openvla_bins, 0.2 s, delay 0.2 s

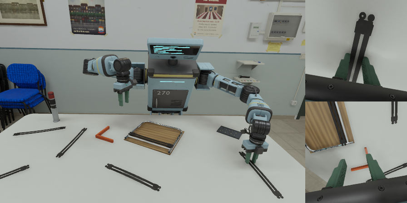R -160 4 982, -2 92 39, -45 34 -83, 44. L 523 317 939, -2 92 38, 100 -2 9, 27. Base. Camera 654, 2 -92 -38

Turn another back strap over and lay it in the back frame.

138 135 122 129 153 118 102 119 117 126 129 121 136 40 128 128 128
